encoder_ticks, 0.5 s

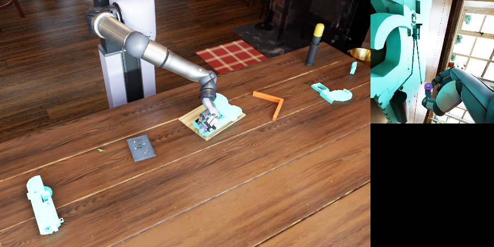R joints 97 -4 53 72 -132 -82 65, 602 9 45, 22 -72 -66, 97 21 10, 2, tips 15 27 91, 16 46 92, 6 37 56, -9 35 50. Torso joints 682. Base. Camera 1343 -511 884, -64 38 -67, 51 86 1
3146,2000,2653,2862,552,1119,2784,2,15,27,91,16,46,92,6,37,56,-9,35,50,682,0,0,2048

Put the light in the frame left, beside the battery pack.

3134,1994,2643,2852,546,1127,2792,0,14,30,89,16,42,90,6,37,56,-9,35,49,682,0,0,2048
